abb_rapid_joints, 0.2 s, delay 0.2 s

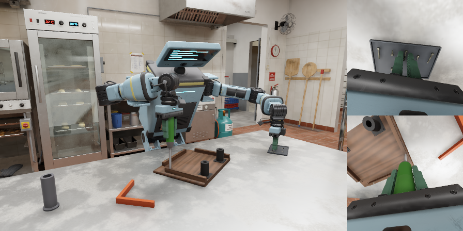R joints 122 47 -80 90 90 -101 25, 563 -288 184, 1 0 -100, 32 -95 1, 34. L joints 106 53 -85 86 82 -82 58, 560 362 15, 0 0 -100, -43 90 0, 11. Torso joints 355. Base. Camera 1323 -665 421, -87 45 -19, 46 89 -1
T_ROB_R: MoveAbsJ [121.5,46.7,-79.9,90.3,90.2,-100.6,25.1], vmax, fine, tool0;
T_ROB_R: g_MoveTo 33.6;
T_ROB_L: MoveAbsJ [105.8,53.3,-85.4,85.6,81.6,-81.9,57.8], vmax, fine, tool0;
T_ROB_L: g_MoveTo 10.6;
Set_torso [354.5];
Set_base [0.0,0.0,0.0];

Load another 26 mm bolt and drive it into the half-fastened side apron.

T_ROB_R: MoveAbsJ [121.1,46.7,-80.1,90.2,90.2,-100.3,24.9], vmax, fine, tool0;
T_ROB_R: g_MoveTo 23.6;
T_ROB_L: MoveAbsJ [105.9,53.1,-85.4,85.3,81.7,-82.0,57.7], vmax, fine, tool0;
T_ROB_L: g_MoveTo 7.6;
Set_base [-0.1,0.0,0.0];
